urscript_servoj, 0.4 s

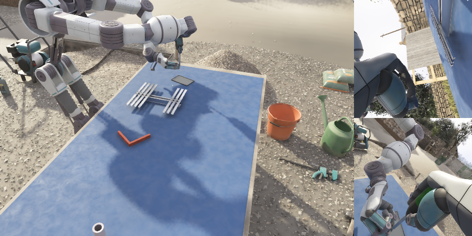R joints 109 12 -91 65 133 -69 -76, 739 187 292, -6 19 -98, -48 86 19, 21, tips 21 36 154, 33 77 155, 9 78 154. L joints 87 56 -106 114 -54 -53 54, 743 191 163, 95 26 -18, -30 91 -28, 0, tips 25 -50 133, 28 -65 135, 9 -55 84. Torso joints 489. Base. Camera 1231 -1426 968, -24 77 -59, 95 31 2
servoj([1.8965, 0.2066, -1.5814, 1.1287, 2.3285, -1.2028, -1.3339]) # right
rq_move(209) # right
set_thumb([0.021, 0.036, 0.154]) # right
set_index([0.033, 0.077, 0.155]) # right
set_middle([0.009, 0.078, 0.154]) # right
servoj([1.5220, 0.9817, -1.8585, 1.9883, -0.9476, -0.9282, 0.9507]) # left
rq_move(255) # left
set_thumb([0.025, -0.050, 0.133]) # left
set_index([0.028, -0.065, 0.135]) # left
set_middle([0.009, -0.055, 0.084]) # left
set_torso([0.489])
set_base([0.000, 0.000, 0.0000])

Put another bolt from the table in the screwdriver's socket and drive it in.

servoj([1.7858, 0.1967, -1.3754, 1.1299, 2.1267, -1.2965, -1.2561]) # right
rq_move(242) # right
set_thumb([0.024, 0.064, 0.145]) # right
set_index([0.031, 0.063, 0.150]) # right
set_middle([0.009, 0.065, 0.148]) # right
set_thumb([0.025, -0.052, 0.132]) # left
set_index([0.028, -0.061, 0.133]) # left
set_middle([0.009, -0.054, 0.084]) # left
set_base([0.000, 0.000, 0.0001])
